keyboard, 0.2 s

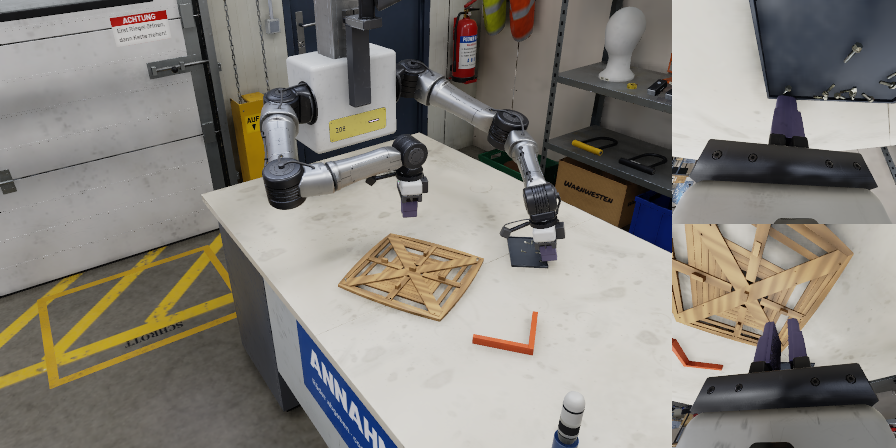R 152 741 1311, 0 100 0, -5 0 100, 13. L 522 867 1247, 24 97 -8, 34 0 94, 0. Base. Camera 896, -3 51 86, 100 6 0

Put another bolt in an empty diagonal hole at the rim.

L> a3 f2 w1
